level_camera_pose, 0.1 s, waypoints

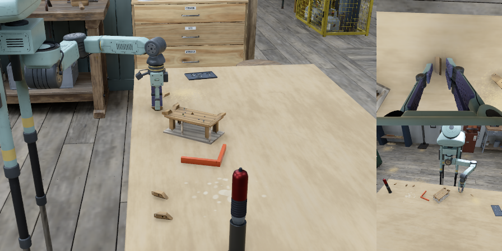R -132 733 1862, 0 100 0, -11 0 99, 30. Base. Camera 760, 0 41 91, 100 0 0
R467683715500600500489500599030 B500500500

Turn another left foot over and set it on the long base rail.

R468680715 B501501500
